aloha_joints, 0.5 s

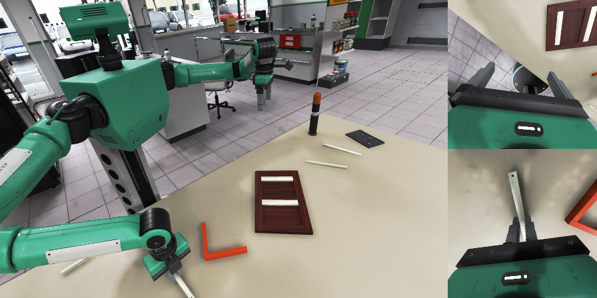R joints 64 71 -83 111 -105 77 -114, 488 -400 21, 0 -1 -100, 41 91 -1, 12. L joints 80 43 -60 103 88 -114 57, 575 239 288, 0 0 -100, 0 -100 0, 110. Torso joints 586. Base. Camera 807 -609 643, -39 74 -55, 91 41 -11
[1.402, 0.756, -1.044, 1.792, 1.535, -1.995, 0.994, 1.00, 1.114, 1.241, -1.453, 1.946, -1.832, 1.337, -1.994, 0.10, 0.586, 0.000, 0.000, 0.000]

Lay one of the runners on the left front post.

[1.462, 0.733, -1.333, 1.586, 1.488, -1.737, 0.835, 0.50, 1.186, 1.218, -1.406, 1.963, -1.773, 1.442, -1.737, 0.00, 0.589, 0.000, 0.000, 0.000]
